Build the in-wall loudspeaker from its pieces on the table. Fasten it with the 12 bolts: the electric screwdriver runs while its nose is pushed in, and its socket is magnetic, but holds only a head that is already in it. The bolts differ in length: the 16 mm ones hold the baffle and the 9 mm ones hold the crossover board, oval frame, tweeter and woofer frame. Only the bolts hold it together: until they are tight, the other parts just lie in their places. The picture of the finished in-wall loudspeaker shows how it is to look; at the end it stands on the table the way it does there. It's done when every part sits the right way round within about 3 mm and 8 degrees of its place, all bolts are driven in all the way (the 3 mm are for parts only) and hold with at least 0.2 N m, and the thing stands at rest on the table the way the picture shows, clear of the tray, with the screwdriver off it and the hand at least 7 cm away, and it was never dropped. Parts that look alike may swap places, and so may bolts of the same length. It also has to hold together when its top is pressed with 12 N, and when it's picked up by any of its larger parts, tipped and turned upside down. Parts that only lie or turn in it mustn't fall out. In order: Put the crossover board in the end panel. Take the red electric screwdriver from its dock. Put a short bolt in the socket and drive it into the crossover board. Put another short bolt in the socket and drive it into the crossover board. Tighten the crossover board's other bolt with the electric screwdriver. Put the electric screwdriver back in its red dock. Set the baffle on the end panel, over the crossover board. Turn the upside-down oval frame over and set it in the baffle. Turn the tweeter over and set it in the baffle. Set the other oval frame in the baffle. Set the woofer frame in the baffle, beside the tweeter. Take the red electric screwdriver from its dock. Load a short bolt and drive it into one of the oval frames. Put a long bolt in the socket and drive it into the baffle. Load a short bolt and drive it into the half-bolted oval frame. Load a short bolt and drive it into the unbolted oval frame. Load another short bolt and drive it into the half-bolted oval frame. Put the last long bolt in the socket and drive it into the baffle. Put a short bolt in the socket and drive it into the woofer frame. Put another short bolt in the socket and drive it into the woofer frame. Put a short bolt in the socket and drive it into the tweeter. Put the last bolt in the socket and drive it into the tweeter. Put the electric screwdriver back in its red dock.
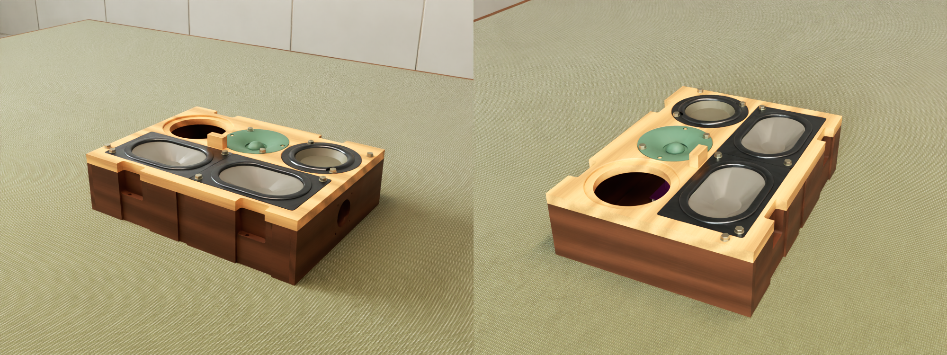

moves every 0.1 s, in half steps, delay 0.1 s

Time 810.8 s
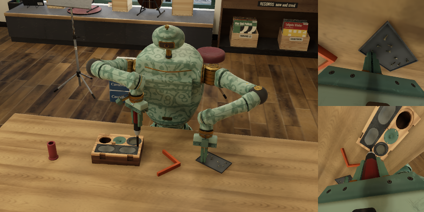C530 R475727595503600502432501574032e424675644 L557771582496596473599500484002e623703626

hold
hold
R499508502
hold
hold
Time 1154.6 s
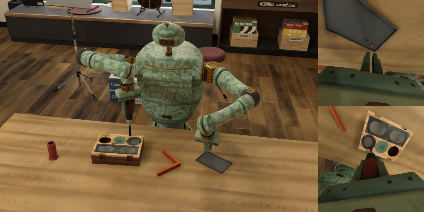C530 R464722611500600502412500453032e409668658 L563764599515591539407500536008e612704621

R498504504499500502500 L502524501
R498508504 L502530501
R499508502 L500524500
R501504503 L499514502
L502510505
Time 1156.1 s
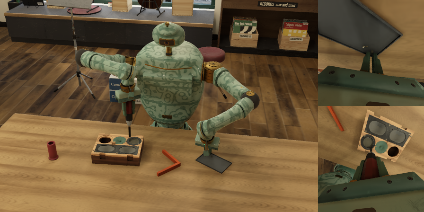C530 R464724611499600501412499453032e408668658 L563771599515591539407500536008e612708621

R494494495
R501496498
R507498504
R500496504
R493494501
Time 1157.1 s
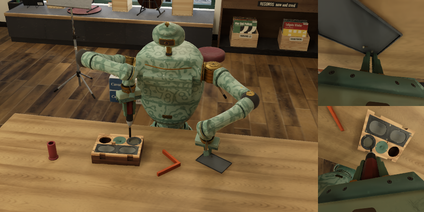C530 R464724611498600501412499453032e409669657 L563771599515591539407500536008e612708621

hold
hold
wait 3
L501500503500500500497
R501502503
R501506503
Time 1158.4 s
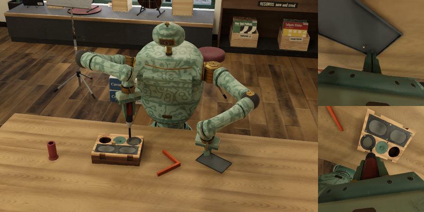C530 R464726611499600501412499453032e408670657 L563771599515591540407500536001e612708621

hold
hold
R500510500
hold
hold
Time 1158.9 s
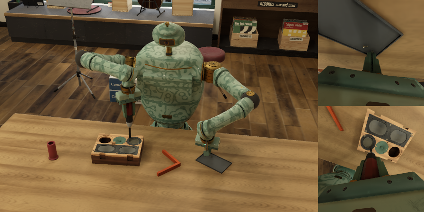C530 R464726611499600501412499453032e408670657 L563771599515591540407500536002e612708621

R498510499
R498512499
hold
R499512502
hold
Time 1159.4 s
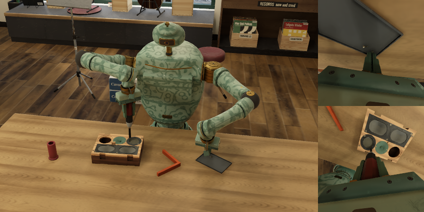C530 R464726611499600501412499453032e408670657 L563771599515591540407500536002e612708621

hold
R500512500
hold
hold
hold
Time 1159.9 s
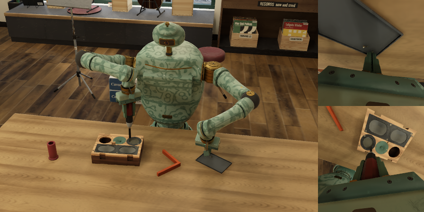C530 R464726611498600501412499453032e408670657 L563771599515591540407500536002e612708621

hold
hold
hold
hold
hold
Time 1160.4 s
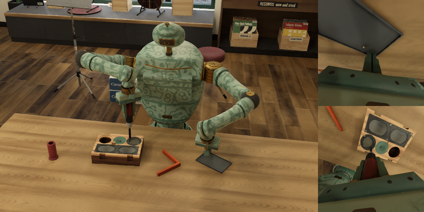C530 R464727611498600501412499453032e408670657 L563771599515591540407500536002e612708621

hold
hold
hold
hold
hold
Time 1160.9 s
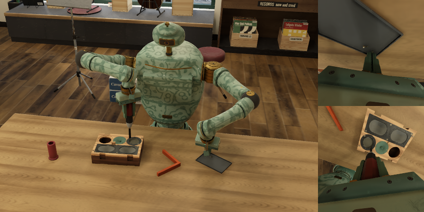C530 R464727611499600501412499453032e408670657 L563771599515591540407500536002e612708621

hold
hold
hold
hold
hold
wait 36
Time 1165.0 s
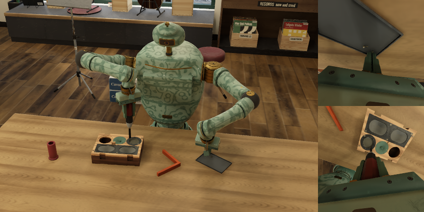C530 R464727611499600501412499453032e408670657 L563771599515591540407500536002e612708621

hold
hold
hold
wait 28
L500498500
R499506502 L499494502
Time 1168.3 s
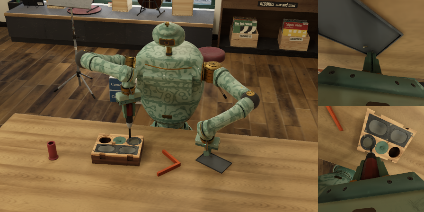C530 R464727611499600501412499453032e408670657 L563771599515591540407500536002e612708621

R499500502 L497488501499500502500
R500490500 L491480500499502506500
R505482498 L479472501498504513500
R513474493 L453472500493510526500
R527462487498498499500 L427476498490514542500
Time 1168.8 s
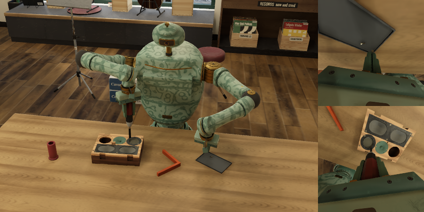C530 R465725611498600502412499453032e409669657 L560766599510592538408494538002e613707621

R540462480498496499500 L403482497485520555500
R550464472498494499500 L389484493479522563500
R559466465500494500500 L384480494474522568500
R564466463500494500500 L386476495472522567500
R567466462498494499500 L386474495469522565500
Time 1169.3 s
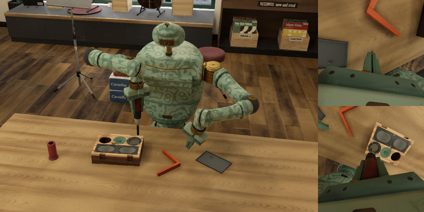C530 R478715602499600502414500449032e424664650 L531760598464591522433458561002e613717623

R562468462498494499500 L383474496467522564500
R555472467 L386474495463520564500
R549480474498496499500 L393474494462516561500
R537488481 L409474494465512551500
R525496486 L428476497471508539500
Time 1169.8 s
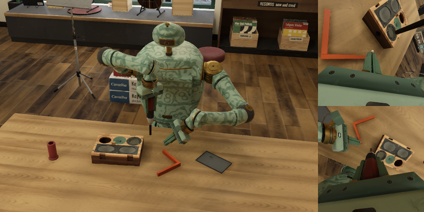C530 R492710594499600501416500446032e440662645 L504753597425566507469455584002e608731625

R511504492 L455480500483504525500
R504506500 L479484501491502513500
R501506503 L493486501
L498492504
R500500500
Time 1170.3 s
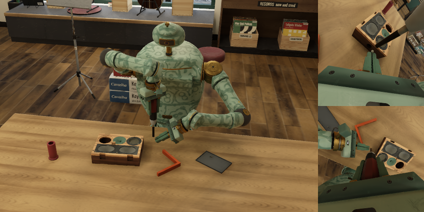C530 R494711593499600501416500446032e441663644 L498749596418557504476459588002e607735626

hold
hold
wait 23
R501496503500496500504
R509502505500470500500
R518508509499438502500
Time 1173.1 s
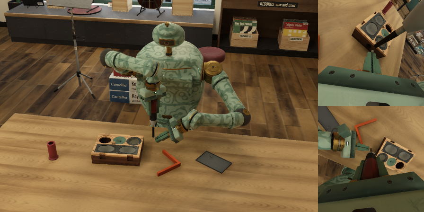C530 R494712593499600501416500445032e441663644 L498749597418557504476459588002e607735626

R516510508499416502500
R509508505500414500500
R502504501501478498500 L500496500
R500500500500558500500
R500498500500608500500
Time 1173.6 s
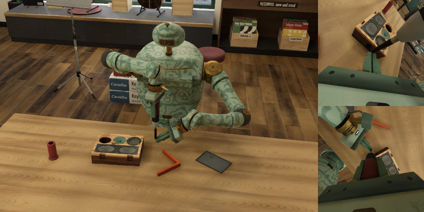C530 R497714593498600500455499411032e443664643 L498749597418557504476459588002e607735626

R500500500500620500500
R500500500500622500500 L501496503496500500500
R499500502500618500500 L502496501492500498500
R499498502500582500500 L503496499484500496500
L501498498476500494500
